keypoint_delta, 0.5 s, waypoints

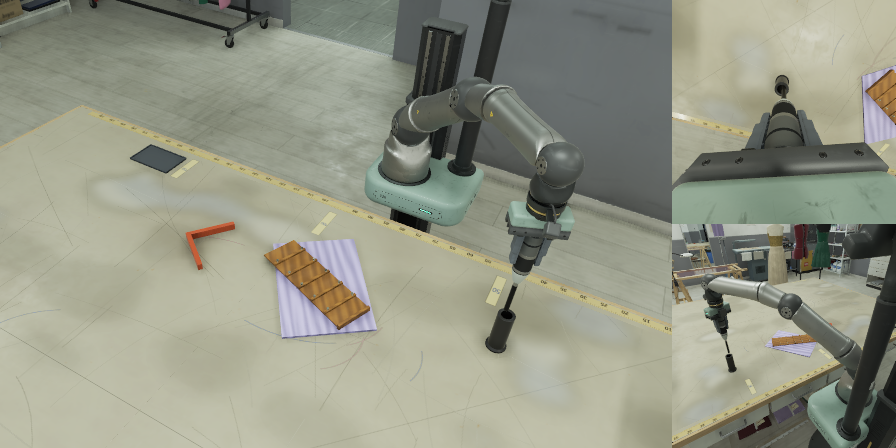R 415 753 811, 0 100 0, -100 0 9, 36. Base. Camera 1030, 3 65 76, 100 -5 0

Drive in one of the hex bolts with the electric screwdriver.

R343504525462500496537500502 B500500500
